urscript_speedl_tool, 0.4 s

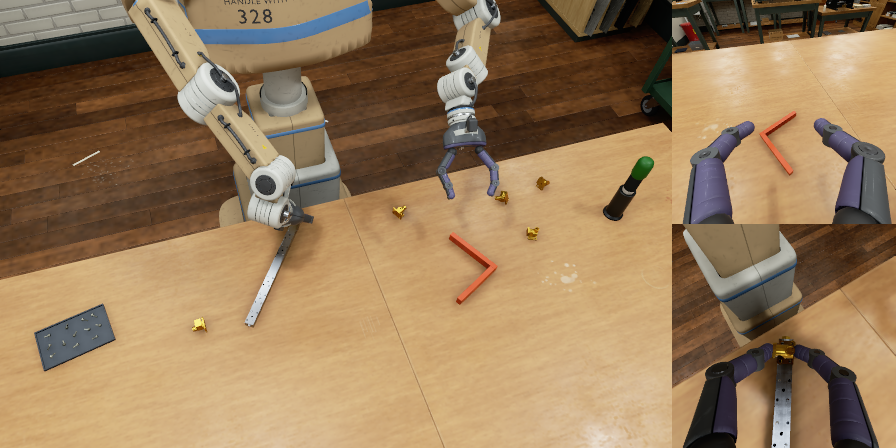R -90 1096 821, 16 82 55, 96 1 -29, 19, tips 0 -18 145, 0 17 146. L 296 944 774, 10 47 -88, -99 0 -11, 70, tips 0 44 146, 0 -43 147. Base. Camera 1131, 1 81 59, 100 -1 0

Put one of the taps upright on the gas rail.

speedl(in_tool([-0.006, 0.000, 0.010, 0.01, 0.00, -0.01]), a=5) # right
rq_move(247) # right
set_thumb([0.000, 0.000, 0.000]) # right
set_index([0.000, 0.000, 0.000]) # right
speedl(in_tool([0.000, 0.000, 0.000, 0.00, 0.00, 0.00]), a=5) # left
rq_move(113) # left
set_thumb([0.000, 0.000, 0.000]) # left
set_index([0.000, 0.000, 0.000]) # left
set_base([0.000, 0.000, 0.000])
